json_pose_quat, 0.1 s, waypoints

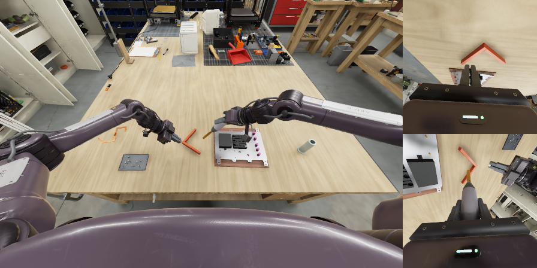R 527 -90 239, 38 58 -72, -25 82 52, 36. L 514 121 105, 0 -55 -83, 100 0 0, 3. Base. Head 0 55. Camera 128 -1 718, 57 0 -82, 0 -100 0
{"right": {"position": [0.527, -0.090, 0.239], "rotation": [0.226, -0.065, 0.926, 0.295], "gripper": 0.036}, "left": {"position": [0.514, 0.121, 0.105], "rotation": [0.204, 0.676, 0.678, -0.205], "gripper": 0.003}, "base": [0.000, 0.000, 0.000], "head": [-0.002, 0.959]}

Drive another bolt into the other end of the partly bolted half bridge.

{"right": {"position": [0.526, -0.033, 0.238], "rotation": [0.236, -0.083, 0.888, 0.387], "gripper": 0.000}, "left": {"position": [0.514, 0.121, 0.104], "rotation": [0.205, 0.677, 0.677, -0.204], "gripper": 0.000}, "base": [0.000, 0.000, 0.001], "head": [0.004, 0.959]}
